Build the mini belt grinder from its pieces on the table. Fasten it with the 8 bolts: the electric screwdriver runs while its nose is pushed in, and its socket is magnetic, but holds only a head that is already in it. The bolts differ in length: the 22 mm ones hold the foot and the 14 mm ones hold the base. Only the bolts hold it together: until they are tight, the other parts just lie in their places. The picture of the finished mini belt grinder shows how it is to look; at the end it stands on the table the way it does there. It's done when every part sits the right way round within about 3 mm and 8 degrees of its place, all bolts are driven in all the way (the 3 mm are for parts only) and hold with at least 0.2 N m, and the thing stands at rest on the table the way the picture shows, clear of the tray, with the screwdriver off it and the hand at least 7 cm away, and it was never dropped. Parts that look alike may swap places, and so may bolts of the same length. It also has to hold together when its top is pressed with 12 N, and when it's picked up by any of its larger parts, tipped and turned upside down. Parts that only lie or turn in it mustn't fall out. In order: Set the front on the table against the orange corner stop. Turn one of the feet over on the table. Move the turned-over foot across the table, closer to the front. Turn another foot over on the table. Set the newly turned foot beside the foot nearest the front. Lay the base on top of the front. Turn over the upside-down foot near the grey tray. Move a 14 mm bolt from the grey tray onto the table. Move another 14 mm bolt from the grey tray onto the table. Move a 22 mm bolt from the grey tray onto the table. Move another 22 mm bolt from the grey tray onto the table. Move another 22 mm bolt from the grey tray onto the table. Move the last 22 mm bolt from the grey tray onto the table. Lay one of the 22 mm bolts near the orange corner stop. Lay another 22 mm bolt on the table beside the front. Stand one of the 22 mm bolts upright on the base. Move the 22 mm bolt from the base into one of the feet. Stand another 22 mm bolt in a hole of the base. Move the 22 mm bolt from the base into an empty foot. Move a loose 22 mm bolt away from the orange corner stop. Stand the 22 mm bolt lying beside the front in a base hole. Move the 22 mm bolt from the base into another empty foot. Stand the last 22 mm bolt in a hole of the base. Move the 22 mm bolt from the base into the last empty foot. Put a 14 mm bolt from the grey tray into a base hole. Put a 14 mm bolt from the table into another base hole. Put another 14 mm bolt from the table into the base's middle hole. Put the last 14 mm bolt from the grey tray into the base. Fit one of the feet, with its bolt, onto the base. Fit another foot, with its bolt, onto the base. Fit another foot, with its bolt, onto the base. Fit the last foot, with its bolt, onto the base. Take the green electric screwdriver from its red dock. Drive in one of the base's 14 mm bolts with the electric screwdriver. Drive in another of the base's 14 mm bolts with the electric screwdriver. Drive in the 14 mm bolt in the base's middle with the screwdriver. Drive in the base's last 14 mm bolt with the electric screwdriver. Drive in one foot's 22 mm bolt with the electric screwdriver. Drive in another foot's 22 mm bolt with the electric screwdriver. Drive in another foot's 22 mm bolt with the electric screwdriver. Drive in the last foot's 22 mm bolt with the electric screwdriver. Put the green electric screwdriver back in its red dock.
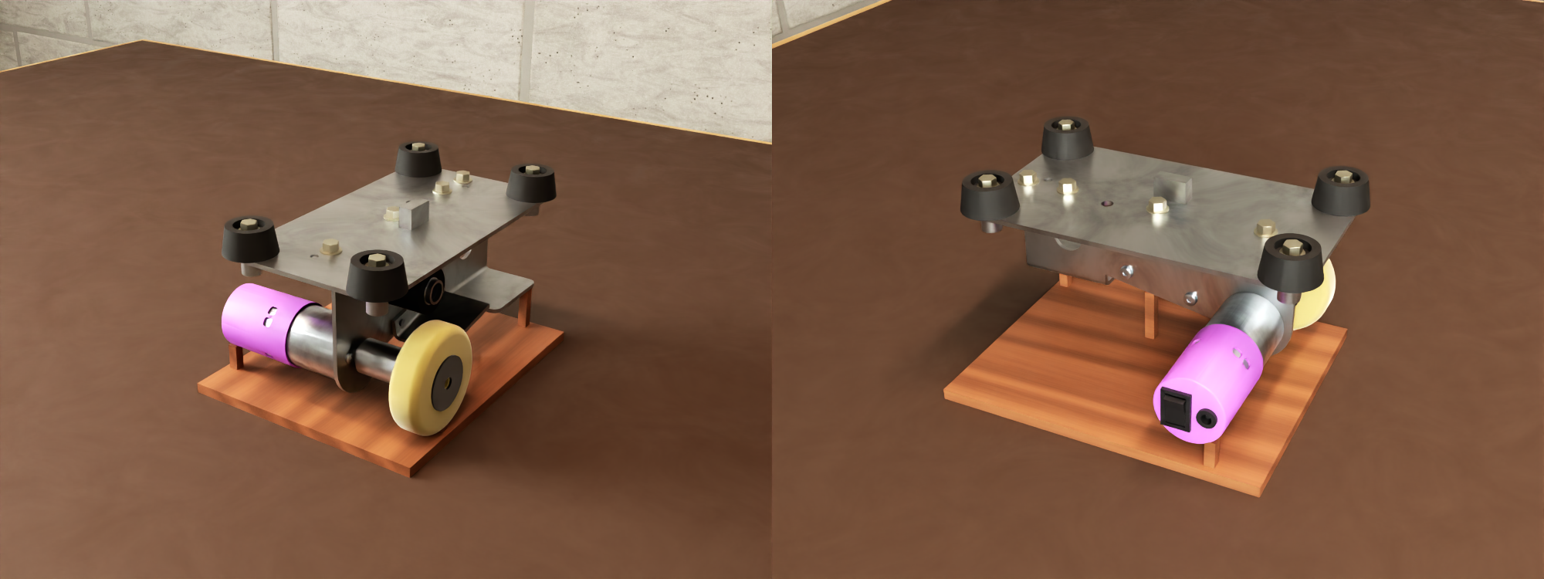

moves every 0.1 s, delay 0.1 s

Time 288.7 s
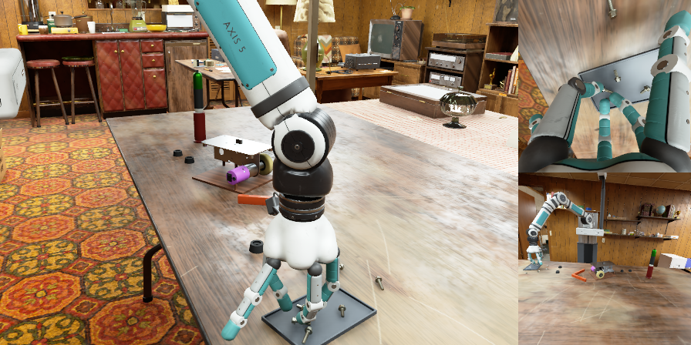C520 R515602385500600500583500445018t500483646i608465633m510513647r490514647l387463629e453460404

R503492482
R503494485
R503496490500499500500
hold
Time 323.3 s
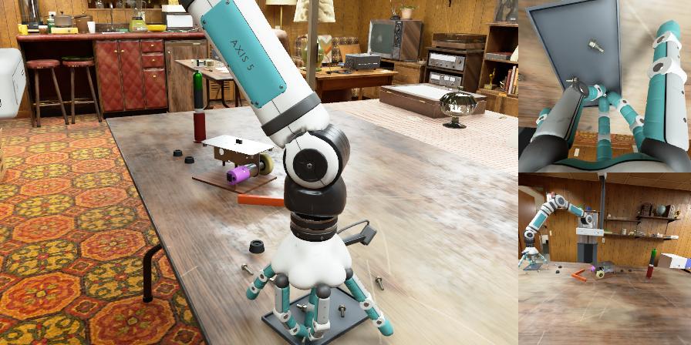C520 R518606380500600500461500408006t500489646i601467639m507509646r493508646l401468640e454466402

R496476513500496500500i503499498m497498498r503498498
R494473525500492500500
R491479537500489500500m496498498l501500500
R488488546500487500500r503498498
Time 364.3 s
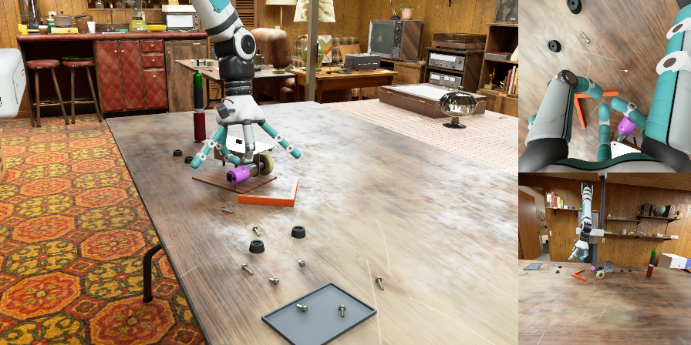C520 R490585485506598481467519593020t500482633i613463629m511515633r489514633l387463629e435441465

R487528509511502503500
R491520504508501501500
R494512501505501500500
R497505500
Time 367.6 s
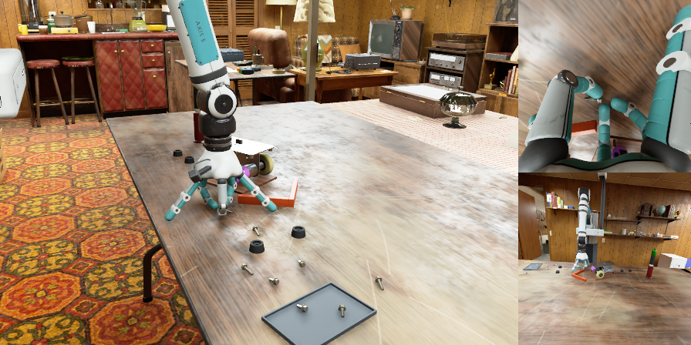C520 R478610482500600500478500598020t500482633i613463629m511515633r489514633l387463629e444453465

hold
R500499499
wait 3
R499500499
hold
R500500499t500502500m499498500r502498500
Rt500505500m497496500r503496500
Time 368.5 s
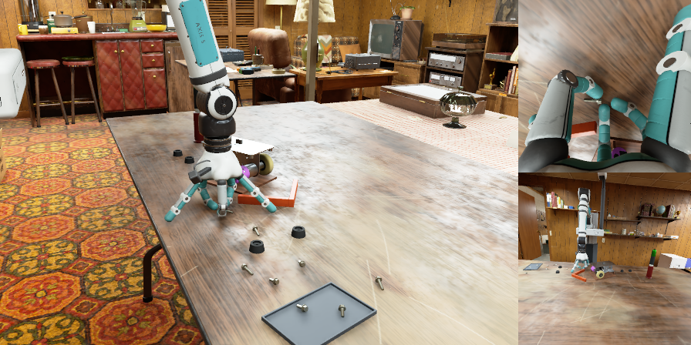C520 R477611482500600500478500598020t500482633i613463629m511515633r489514633l387463629e444453465

Rt500505500
Rt500505500m497496500r503496500
R499500499t500505500m497496500r503496500
Rt500501500m497496500r501500500
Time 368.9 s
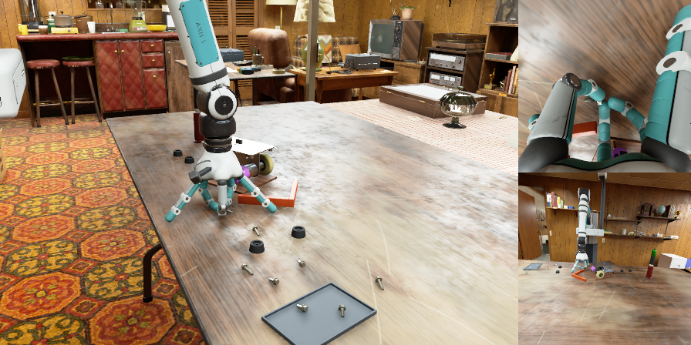C520 R478611482500600500478500598010t500487633i613463629m508511633r492511633l387463629e444453465

Rt500499500m497496500r500501500
Rm496496500
Rm496495502
Rt500502499m499500499r501499499
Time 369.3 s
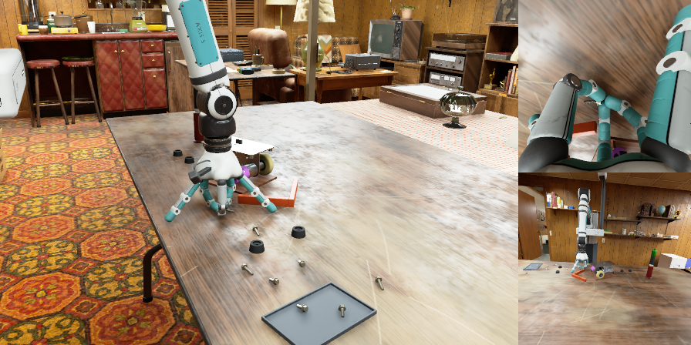C520 R477611482500600500478500598006t500488633i613463629m505506633r492510633l387463629e444453465

Rt500504498i497501503m499500498r502497498l503501503
Ri495502504l505502504
Ri494502505l505502505
Rl504502504
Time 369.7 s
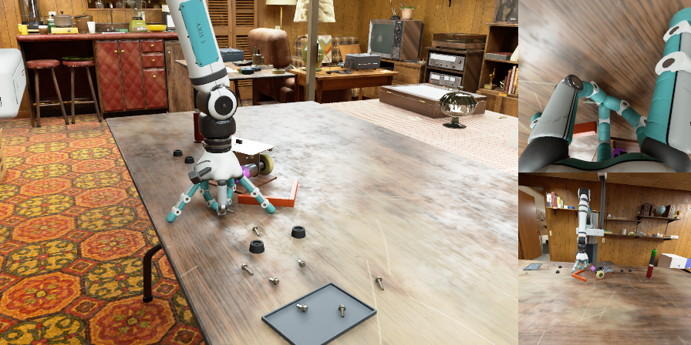C520 R478611482500600500478500598003t500491631i609465632m504504632r492510632l391464633e444453465

R500499499i494502505r502498499l506502505
Rl503501503
Ri494502505
R499500499
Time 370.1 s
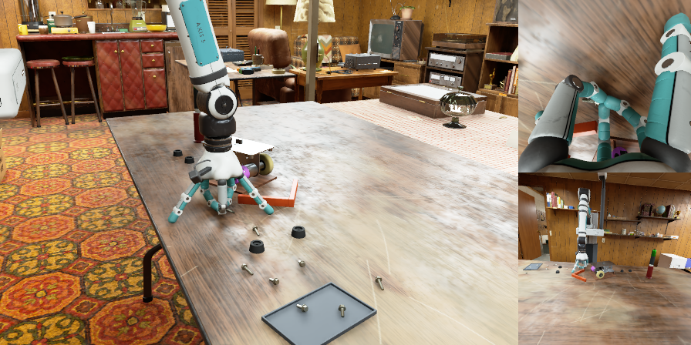C520 R478611482500600500478501598002t500491631i607466635m505505632r492509632l394466635e444453465

R499498499t500501499m498500499l502500501
R499495499i496501503r503498498l502500502
R500499499
Ri497501502
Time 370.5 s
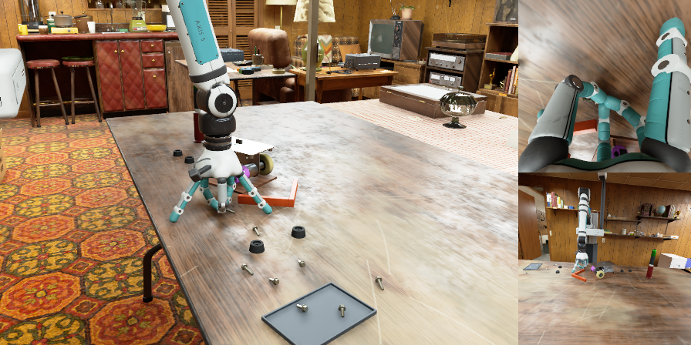C520 R478609482500600500478501598002t500491631i603467637m505505631r493509632l397466638e444452465

Rl500501500
R499500499i497501502l502501501
Ri496501502l502501502
Ri496501503l504501503
Ri495501503l505501503
Ri494502504l502501501
Ri496501503l502501502
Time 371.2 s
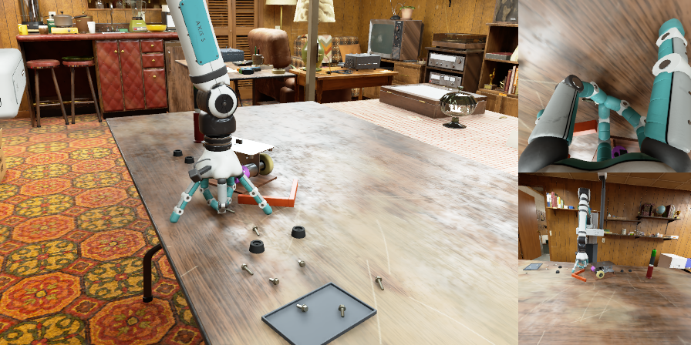C520 R478610482500600499478501598002t500491631i603467638m505504631r493509632l396466637e444453465

R500502499i495501503l505502503
R500504499i496501502r502498499l505501503
R500505499t500501500i498501502l502501502
R499505499i495501503l505501503
Rt500501500i496501503m499501500r502499499l503501502
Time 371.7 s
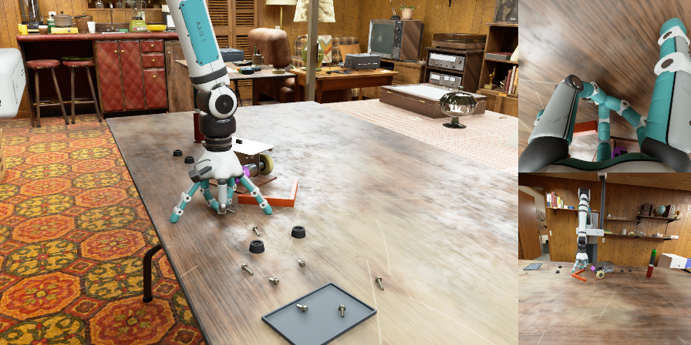C520 R478610482500600499478501598002t500491631i604467637m505504631r493509632l397466637e444453465

Rt500497500i501500499m502504500r500502499l504502503
Rt500492501i504499497m505508501r498505500l494499496
Rt500491501i504498497m505509501r497505500l490497492
Ri505498496m504507501l490497491
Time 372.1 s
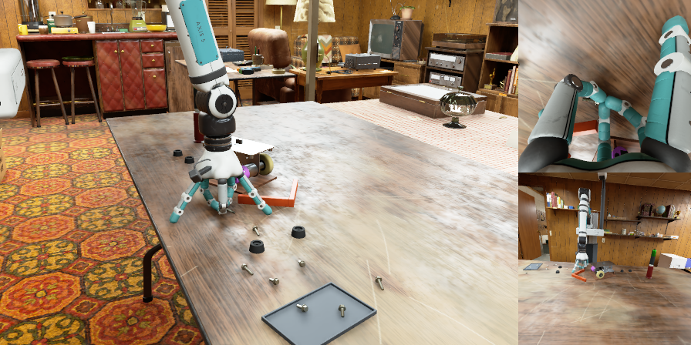C520 R478610482501600499478502598005t500490631i605466636m506506631r492510632l398466638e444453465

Ri504498496l492498492
Rt500498501i504499496m502503501r498502501l494498494
Ri504499496m502503502r498503502l494498494
Rt500498502i504499496m502503502r497503502l494498494
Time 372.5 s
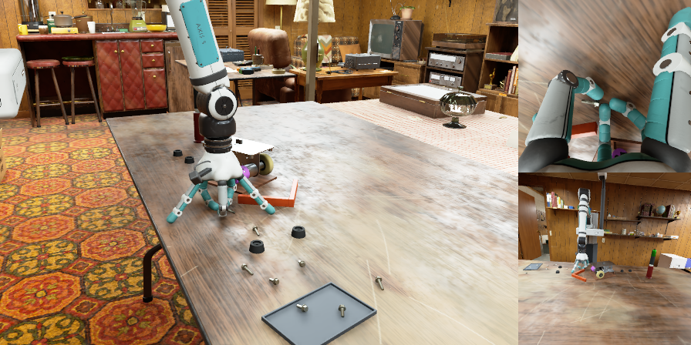C520 R478611482500600499478501598016t500483631i610464631m509513631r491513631l390464632e444454465

Rt500497502m502504502l497499497
Rm502504503r497503503l499500499
Rt500497503i502499498l498500498
Rt500497503m502503503
Rm502503503r497503503
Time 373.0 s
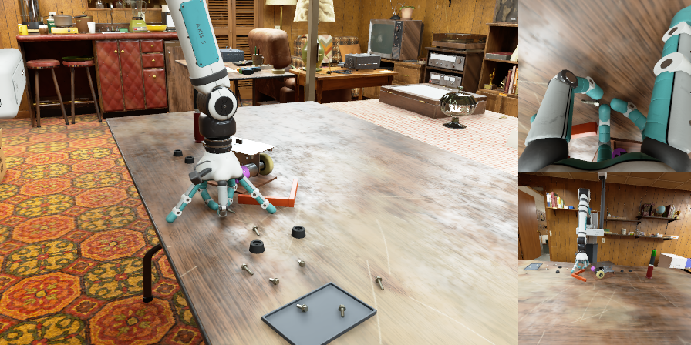C520 R478611482500600500478500598019t500483632i612464630m510514631r490514631l389464631e444453465

R499498499i501500499m502503503
R499492499
R503486502m502502502
R508482508t500501499m499499499r501499499
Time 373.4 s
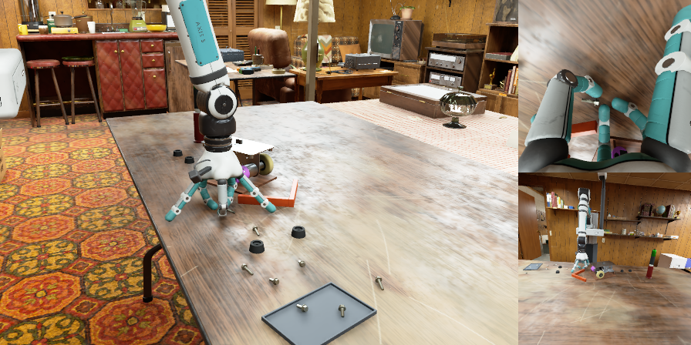C520 R478610482500600500478500598024t500480634i612464630m512517634r488516634l389464631e444452465

R512482513r502498499
R512483514m499498498
R511486513t500501499m499498499r501499499
R509489511
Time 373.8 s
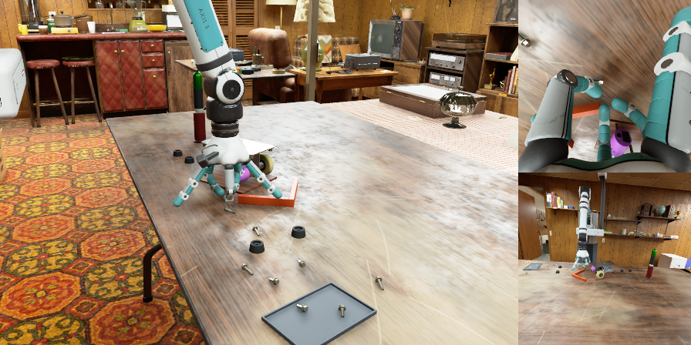C520 R482603487500600500478500598022t500481633i612464630m511516633r489515633l389464631e441449465

R507493508
hold
hold
hold
